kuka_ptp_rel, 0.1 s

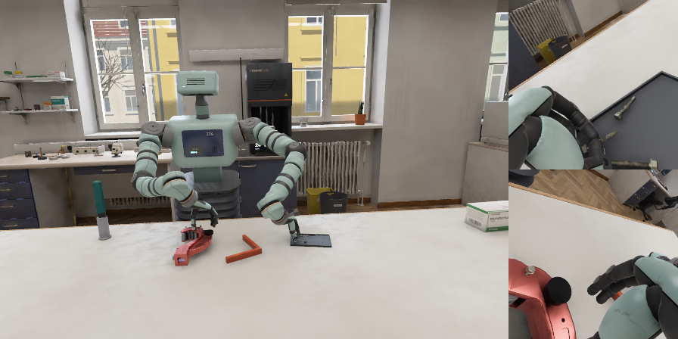R joints 62 10 -31 65 111 -116 -34, 495 30 82, 0 0 -100, -50 87 0, 56, tips 13 5 104, 18 73 105, 3 74 105. L joints 71 51 -88 73 125 -129 -105, 473 381 5, 14 40 -91, 94 -33 0, 0, tips 15 -34 90, 16 -46 91, 6 -38 53. Torso joints 221. Base. Camera 1520 168 515, -97 5 -22, 6 100 -3

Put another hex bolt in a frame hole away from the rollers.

R: PTP_REL {A1 0.02, A2 -0.02, A3 0.01, A4 -0.06, A5 -0.01, A6 0.01, A7 -0.03}
R: GRIP(55.6)
L: PTP_REL {A1 0.35, A2 0.29, A3 -0.14, A4 0.44, A5 0.49, A6 -0.29, A7 0.31}
L: GRIP(0.5)
L: SET_thumb({thumb_x 0.1, thumb_y 1.1, thumb_z 0.2})
